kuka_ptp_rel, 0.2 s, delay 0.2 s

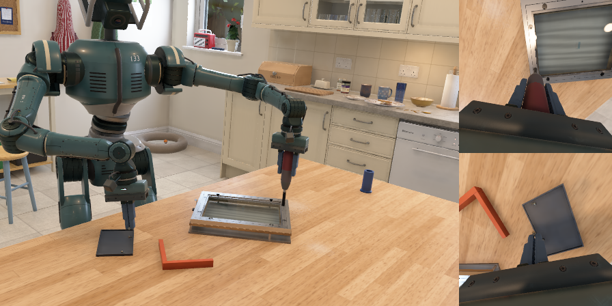R joints 58 22 -75 85 -126 81 90, 503 -63 58, 17 6 -98, -49 -86 -14, 2. L joints 75 61 -78 72 84 -87 -42, 512 454 169, 0 0 -100, -79 -61 0, 35. Torso joints 418. Base. Camera 1623 -395 614, -84 47 -28, 47 88 7

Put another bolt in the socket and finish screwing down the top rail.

R: PTP_REL {A1 0.30, A2 1.10, A3 -1.19, A4 2.43, A5 -0.60, A6 -1.90, A7 -5.61}
R: GRIP(0.4)
L: PTP_REL {A1 -0.06, A2 -0.09, A3 -0.01, A4 -0.12, A5 0.00, A6 0.07, A7 -0.04}
L: GRIP(0.7)
